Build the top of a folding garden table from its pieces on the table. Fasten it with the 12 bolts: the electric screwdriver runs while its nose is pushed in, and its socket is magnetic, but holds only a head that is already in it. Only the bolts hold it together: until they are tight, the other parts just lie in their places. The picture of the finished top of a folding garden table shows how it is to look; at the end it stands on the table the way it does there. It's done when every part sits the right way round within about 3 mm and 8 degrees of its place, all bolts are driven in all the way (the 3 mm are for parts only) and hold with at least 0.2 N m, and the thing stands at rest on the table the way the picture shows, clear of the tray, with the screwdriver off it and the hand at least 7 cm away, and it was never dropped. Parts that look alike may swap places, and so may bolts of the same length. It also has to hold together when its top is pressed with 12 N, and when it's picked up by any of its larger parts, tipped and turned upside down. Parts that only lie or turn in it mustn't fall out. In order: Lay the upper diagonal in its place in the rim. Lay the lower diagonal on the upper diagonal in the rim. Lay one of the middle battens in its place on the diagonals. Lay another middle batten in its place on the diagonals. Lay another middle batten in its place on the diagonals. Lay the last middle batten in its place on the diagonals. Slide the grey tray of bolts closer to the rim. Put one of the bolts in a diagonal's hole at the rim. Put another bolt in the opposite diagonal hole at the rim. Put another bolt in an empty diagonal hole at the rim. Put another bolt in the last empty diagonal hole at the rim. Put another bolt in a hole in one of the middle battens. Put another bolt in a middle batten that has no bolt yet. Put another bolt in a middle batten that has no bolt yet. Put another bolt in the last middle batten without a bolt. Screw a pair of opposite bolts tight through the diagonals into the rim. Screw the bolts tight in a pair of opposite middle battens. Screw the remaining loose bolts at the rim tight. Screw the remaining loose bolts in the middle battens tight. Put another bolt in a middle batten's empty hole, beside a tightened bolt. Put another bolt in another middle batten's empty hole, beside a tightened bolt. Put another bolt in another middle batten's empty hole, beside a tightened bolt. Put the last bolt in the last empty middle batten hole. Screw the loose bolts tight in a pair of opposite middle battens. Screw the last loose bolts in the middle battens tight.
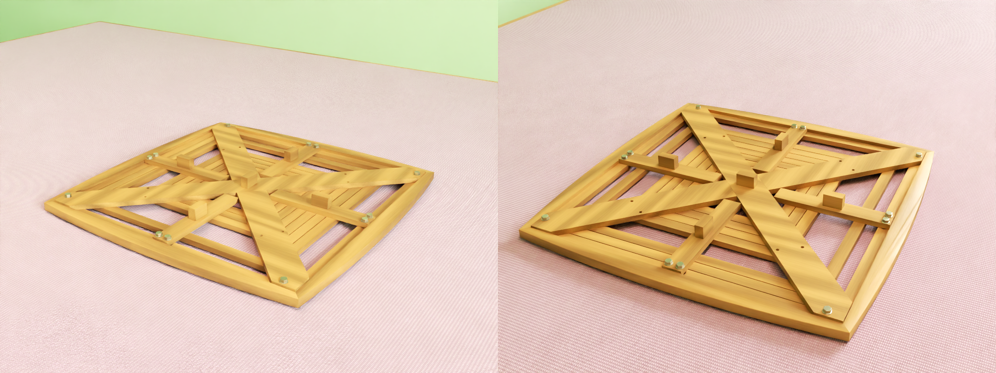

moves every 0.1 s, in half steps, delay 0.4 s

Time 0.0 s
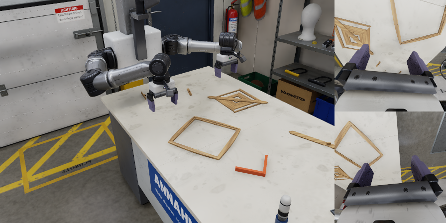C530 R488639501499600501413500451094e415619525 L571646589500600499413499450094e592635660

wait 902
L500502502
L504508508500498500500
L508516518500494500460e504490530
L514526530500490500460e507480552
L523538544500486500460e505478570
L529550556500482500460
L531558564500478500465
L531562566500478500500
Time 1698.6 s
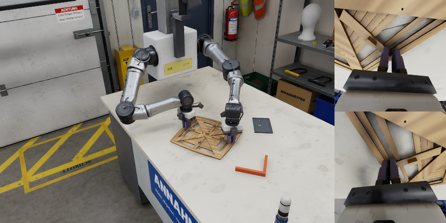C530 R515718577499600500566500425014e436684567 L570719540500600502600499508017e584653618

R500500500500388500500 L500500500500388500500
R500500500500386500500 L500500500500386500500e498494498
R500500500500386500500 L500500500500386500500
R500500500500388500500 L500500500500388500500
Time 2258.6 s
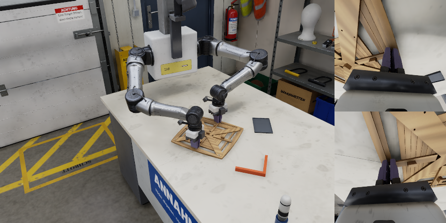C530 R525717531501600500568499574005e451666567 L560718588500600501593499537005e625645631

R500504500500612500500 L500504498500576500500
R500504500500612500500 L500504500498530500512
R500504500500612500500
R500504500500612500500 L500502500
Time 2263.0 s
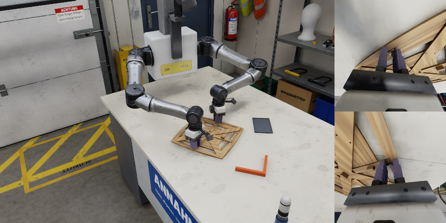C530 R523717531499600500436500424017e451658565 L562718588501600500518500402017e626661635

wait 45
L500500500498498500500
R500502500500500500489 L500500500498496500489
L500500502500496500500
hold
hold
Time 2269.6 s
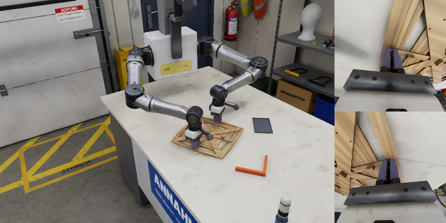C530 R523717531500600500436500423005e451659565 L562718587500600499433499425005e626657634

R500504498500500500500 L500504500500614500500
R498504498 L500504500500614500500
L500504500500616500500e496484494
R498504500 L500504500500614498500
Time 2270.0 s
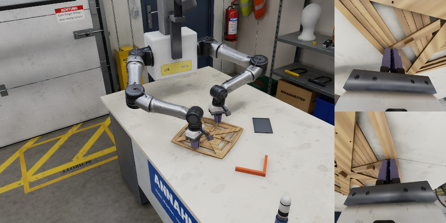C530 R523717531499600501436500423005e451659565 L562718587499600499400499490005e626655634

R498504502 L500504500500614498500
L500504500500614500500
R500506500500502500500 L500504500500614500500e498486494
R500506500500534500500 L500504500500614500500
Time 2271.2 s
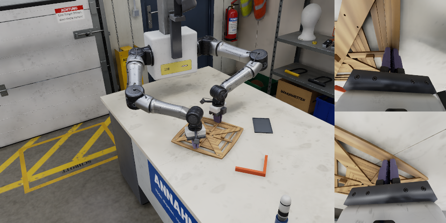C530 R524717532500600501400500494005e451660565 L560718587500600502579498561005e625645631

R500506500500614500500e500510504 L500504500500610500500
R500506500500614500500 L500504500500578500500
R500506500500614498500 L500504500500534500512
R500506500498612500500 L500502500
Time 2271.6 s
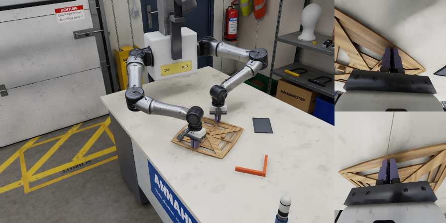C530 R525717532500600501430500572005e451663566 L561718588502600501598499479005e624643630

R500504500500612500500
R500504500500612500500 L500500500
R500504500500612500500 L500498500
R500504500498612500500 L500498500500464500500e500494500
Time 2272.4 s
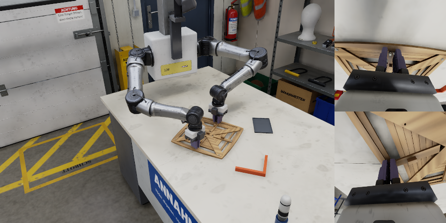C530 R525718531501600500581500558005e451668567 L561718588502600501580499441017e624642630

R498504500500612500500 L500502500500388500500
R500504500500612500500 L500500500500386500500e502508504
R500504500500612500500e506520508 L500500502500388500500
R500504500500612500500 L500502500500388500500e502508502
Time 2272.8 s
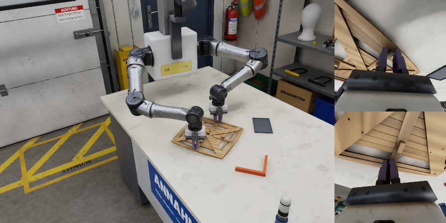C530 R524718530500600499597500476005e451671568 L561718588501600502599499516017e624643630

R500504500500612500500 L500502500500388500500
R500504500500578500500 L500496500500388500500
R500504500500532500515 L500502502500386500500
R500502500500508500512 L500502500500388500500e500510502
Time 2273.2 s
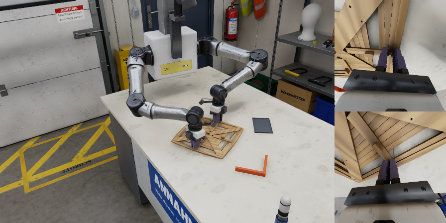C530 R524718530500600500545500411005e452674570 L560718587500600502553499585017e625645631

L500500500500388500500
R500500500500498500500 L500500500500386500500
R500496502500496500500 L500502500500388500500e502512502
R500496502500464500500 L498500500500388500500
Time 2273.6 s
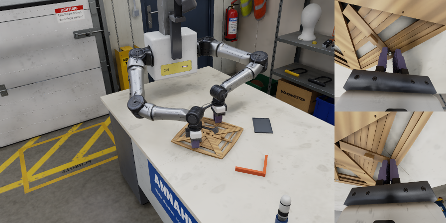C530 R523718531499600500500500400005e453678571 L561718586499600501470499595017e626648632

R500496500500420500500 L498498500500388500500
R500496496500394500500 L500500500500388500500
R500500498500388500500 L502502498500386500500e500512506
R500500500500388500500 L502500500500386500500
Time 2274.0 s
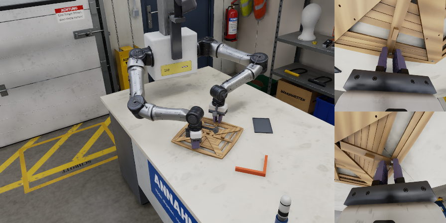C530 R524718531499600500505500400017e453678571 L562718586499600499408499540017e626651633

R500500502500388500500 L500500500500388500500
R498504502500388500500 L500502500500388500500e502516504
R500498500500386500500 L500500500500388500500
R500498498500386500500 L500500500500388500500
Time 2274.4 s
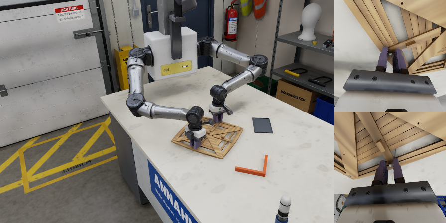C530 R524717530500600499574500433017e452674569 L562718587500600499410499456017e626654633

R500498498500388500500 L500500500500388500500e500514504
R500502500500388500500 L500502500500420500500
R500500500500388500500 L500500500500468500500
R500500500500388500500
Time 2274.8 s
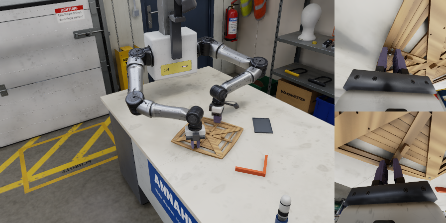C530 R525717530500600499599500513017e451670568 L562718588501600499474499403017e626658634

R500500500500388500500
R500500500500388500500
R500500500500386500500
R500500500500386500500
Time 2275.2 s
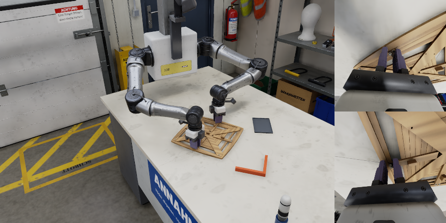C530 R525717531501600499556500583017e451667567 L562718588501600500521499402017e626660635

R500500502502388500500
R500500500502388500500
R500500500500386500500
R502500500500388500500
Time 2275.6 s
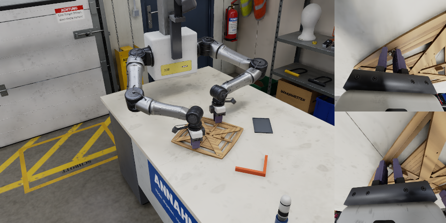C530 R525717532501600500473500596017e450664566 L562718588501600500520499402017e626660635

R500500500500388500500
R500500500500388500500
R500500500500388500500
R500500500500420500500
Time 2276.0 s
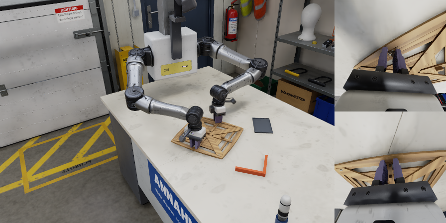C530 R524717532501600501409500542017e450662565 L562718588501600500520499402017e626660635

R500500500500468500500
hold
R500500500500500500500
hold
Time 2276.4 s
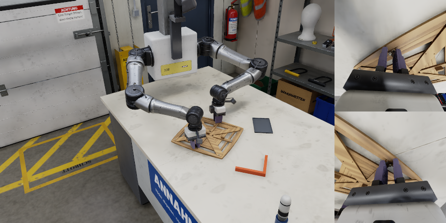C530 R524717532500600501409500459017e451660565 L562718588501600500520499402017e626660635

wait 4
R500500500500490500500
R500500500500448500500
R500500500500418500500
R500500500500444500500
R500500500500480500500
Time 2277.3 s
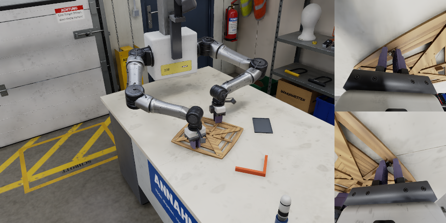C530 R524717532500600501410500456017e451660565 L562718588501600500520499402017e626660635

hold
hold
hold
hold
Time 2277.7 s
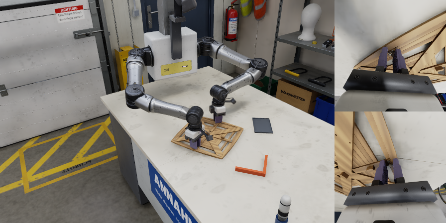C530 R523717531499600501435500424017e451659565 L562718588501600500520499402017e626660635

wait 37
R500500500500504500500 L500500500500504500500
R500500500500532500500 L500502500498540500500
R500502500500560500489 L498502500498576500489
R500502500500548500500 L500502502500560500500
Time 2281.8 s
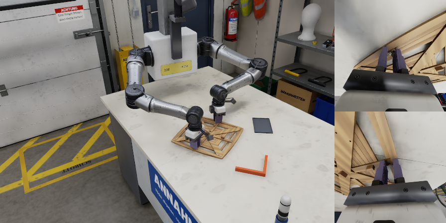C530 R523717531499600501436500423017e451659565 L562718588501600500520499402017e626660635

R500502500500520500500 L500500500
L500500500
hold
hold
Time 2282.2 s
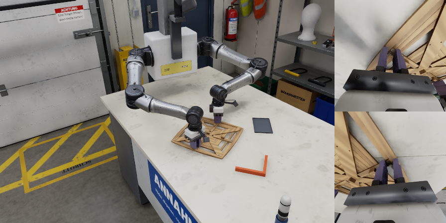C530 R523718532500600501417500444017e451659565 L562718588501600498485498401017e626659635

hold
hold
R500502500500504500500 L500502502500506500500
R500502500500540500500 L500502500500542500500e500488496
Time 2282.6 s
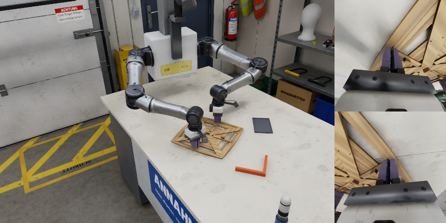C530 R524718532500600501415500447005e451659565 L562718588501600499481499402005e626659635

R500504500500584500500 L500502500500582500500
R500504500500604500500 L500502500500602500500
R500502500500608500500 L500502500500606500500e498484494
R500502500500608500500 L500502500500606500500
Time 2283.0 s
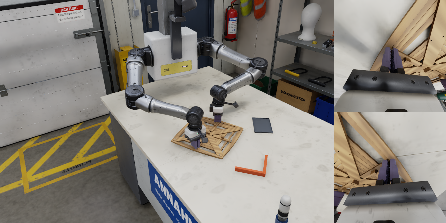C530 R524718532500600501412500452005e451659565 L562718588501600498475499403005e626659635

R500502500500608500500 L500502500500606500500
R500502500500608500500 L500502500500606500500e498484494
R500502500500608500500 L500502500500606500500
R500502500500608500500 L500502500500606500500
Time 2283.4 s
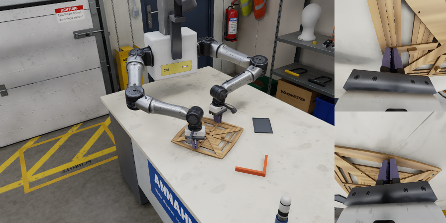C530 R524718532500600501404500526005e451661565 L562718587499600498415499447005e626655634

R500502500500608500500 L500502500500606498500e496486494
R500502500500608500500e500518506 L500502500500606498500
R500502500498608500500 L500502502500604500500
R500502500500608500500 L500502502500606500500
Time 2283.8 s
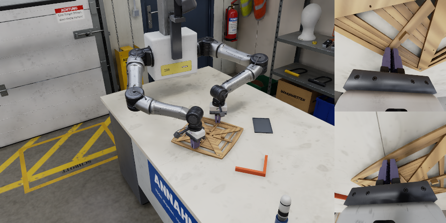C530 R525718532501600501453499588005e450663565 L562718586498600499403498524005e626652633

R500502500500606500500 L498502502500606500500e498486494
R500502500500608500500e502514504 L498502502500606500500
R500502500500606500500 L498502502500606500500
R500502500500608500500 L500502500500606500500
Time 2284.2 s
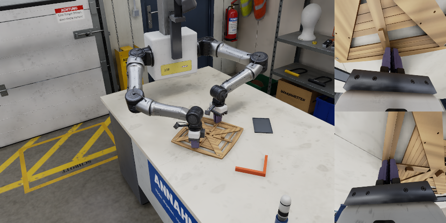C530 R525718531501600500533500594005e451666566 L561718586499600501450499587005e626649632

R500502500500608500500 L500502500500606500500
R500502500498606500500 L500502500500606500500
R500502500500606500500 L500502500500606500500
R500502500500608500500 L500502500500606500500e496488496
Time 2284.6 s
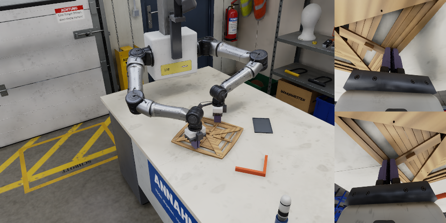C530 R525718530501600500591499540005e451669567 L560718587500600501529499596005e625646631

R500502500500606502500e504518508 L500502500500604500500
R500502500500606500500 L500502500500604500500e498488496
R500502500500602500500 L500502500500600500500
R500502500500566500500 L500502500500566500500
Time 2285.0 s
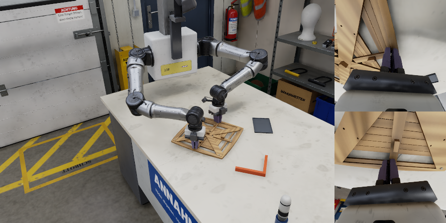C530 R524718530500600500592500461005e451672568 L560718588501600502589499545005e625645631

R500502500500524500512 L500502500500524500512
L500500500
R500500500
hold
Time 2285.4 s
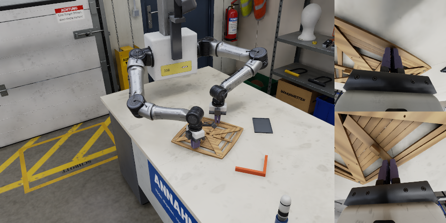C530 R524718530499600500539500408005e452676570 L561718588502600501596499472005e624642630

R500500500500494500500 L500498500500494500500
R500498500500456500500 L500498500500456500500
R500498500500410500500 L500498500500412500500e502504502
R500498500500390500500e494478494 L500500500500390500500
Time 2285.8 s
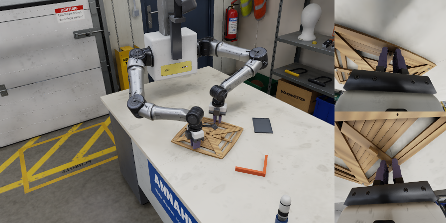C530 R524718530499600500535500406017e453676570 L561719588502600501595499468017e624642630

R500500500500386500500 L500500500500386500500
R500500500500386500500 L500500500500386500500
R500502500500386500500 L500502500500386500500
R500498500500386498500 L500500500500386498500
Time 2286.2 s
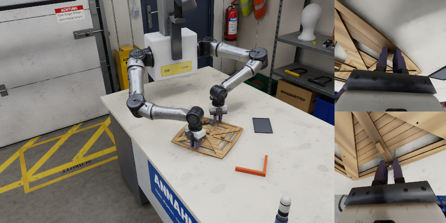C530 R524718530499600500572500431017e452675569 L560718588501600502599499512017e624643630

R498500500500386500500 L500502500500386500500
R500500500500386500500 L500500500500386500500e502508504
R500500500500386500500 L500500500500386500500
R500500500500386500500 L500500500500386500500
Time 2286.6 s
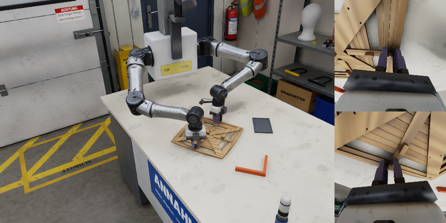C530 R525718530500600499599500511017e451670568 L560718587500600502555499584017e625645631

R500500500500386500500 L500502500500386500500e502512504
R500498500500386500500 L500500500500384500500
R500500500500386500500e498496496 L500500500500386500500
R500500500500384500500 L500500500500386500500e502512504
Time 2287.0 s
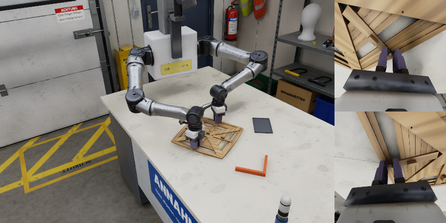C530 R525718531501600500556500583017e451666567 L561718586499600501471499596017e625647632

R500500500502386500500 L500500500500386500500
R502498500502386500500 L500500500500386500500
R500502500500386500500 L500502500500386500500e502514504
R500500500500386500500 L500500500500386500500
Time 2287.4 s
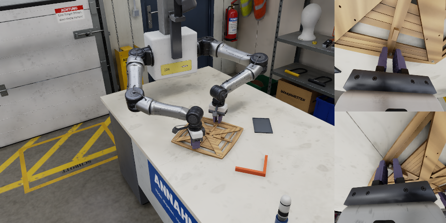C530 R525718532501600500472500596017e450664566 L562719586499600500408499539017e626651633

R500500500500386500500 L500500500500386500500
R500498500500386500500 L500500500500386500500e502514504
R500500500500386500500 L500500500500386500500
R500500500500386500500 L500498500500386500500
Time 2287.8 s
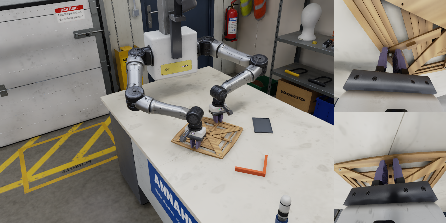C530 R524718532500600501409500541017e451662565 L562718587500600498411499455017e626654633

R500498500500390500500 L500500500500390500500e500514506
R500500500500430500500 L500502500500428500500
R500502500500474500500
L500500500
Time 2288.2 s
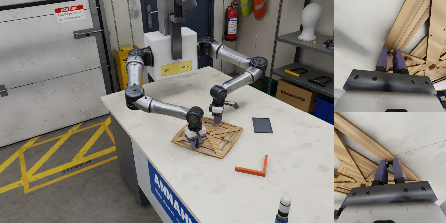C530 R524718532500600501410500456017e451660565 L562718588501600499477499403017e626657634

hold
hold
hold
hold
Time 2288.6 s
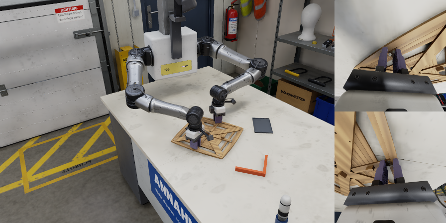C530 R523718531499600501437500422017e451659565 L562718588501600500519499402017e626660635

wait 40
R502498500500504500500 L500500500500498500500
R502498500500506500489 L500500502500498500489
hold
L500500500
hold
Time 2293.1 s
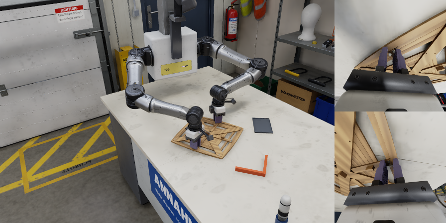C530 R523718531499600501436500423017e451659565 L562718588501600499519499402017e626659635

hold
hold
hold
hold
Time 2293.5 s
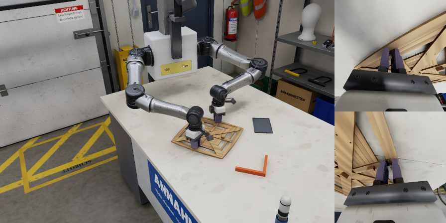C530 R524717531499600501435500424009e451659565 L562718588501600499520499402006e626660635

R500502500500508500500 L500500500500508500500
R500502500500548500500 L500500500500548500500
R500502500500592500500 L500502500500592500500
R500502500500610500500 L500502500500610500500e500480494
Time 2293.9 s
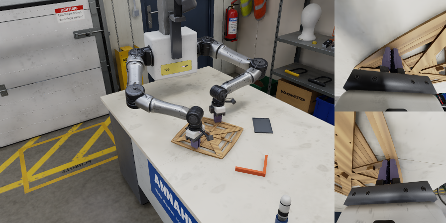C530 R524717531499600501435500424005e451659565 L562718588501600499520499402005e626660635

R500502500500614500500 L500502500500614500500
R500502500500614500500 L500502500500616500500
R500502500500614500500 L500502502500614500500e500484494
R500502500500614500500 L500502502500614500500
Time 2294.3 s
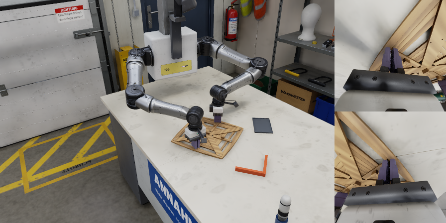C530 R524717532499600501408500462005e451659565 L562718588501600499473499404005e626659635

R500502500500614500500 L500502502500614500500
R500502500500614500500 L500502502500616500500e496482494
R500502500498614500500 L500502502500614500500
R500502500498614500500 L500502502500614500500
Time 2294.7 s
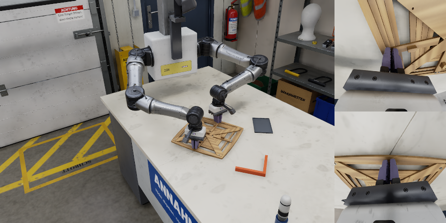C530 R525718532500600501411499546005e451662565 L562718587499600498409499458005e626654634

R500502500500614498500 L500502502502614500500
R500502500500614498500 L500502502502616498500e496484492
R500502500500614500500 L500502502500616498500
R500502500500614500500 L502502502500614500500
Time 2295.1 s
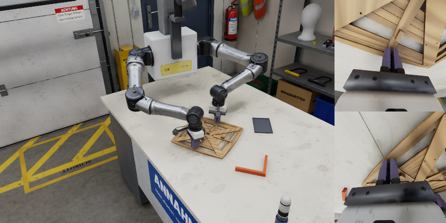C530 R525718531500600501478500598005e451663566 L561718586498600499410499543005e626651633

R500502500498614500500 L502502502500614500500e498486496
R500502500500614500500 L502502500500614500500
R500500498500614500500 L502502500500614500500
R500500498500614500500 L502502500500614500500e496486496
